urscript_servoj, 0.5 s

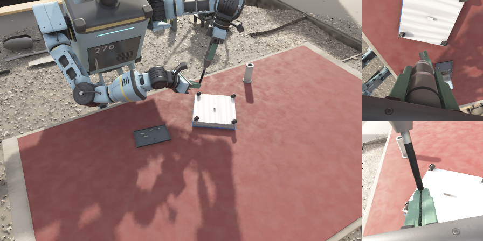R joints 89 -3 -59 79 -105 55 -28, 506 234 144, 2 88 -48, 100 -1 2, 2. L joints 136 58 -82 97 114 -97 101, 505 290 281, 1 -31 -95, 84 -51 17, 36. Torso joints 346. Base. Camera 1362 -310 909, -63 34 -70, 47 88 1
servoj([1.5514, -0.0583, -1.0319, 1.3858, -1.8298, 0.9527, -0.4969]) # right
rq_move(251) # right
servoj([2.3747, 1.0167, -1.4324, 1.6872, 1.9881, -1.6958, 1.7645]) # left
rq_move(171) # left
set_torso([0.346])
set_base([0.000, 0.000, 0.0000])

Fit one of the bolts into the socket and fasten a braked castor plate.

servoj([1.5383, -0.0517, -1.0309, 1.3922, -1.8255, 0.9397, -0.5122]) # right
rq_move(255) # right
servoj([2.3687, 1.0192, -1.4333, 1.6943, 1.9884, -1.6884, 1.7659]) # left
rq_move(253) # left
set_base([0.000, 0.000, 0.0001])
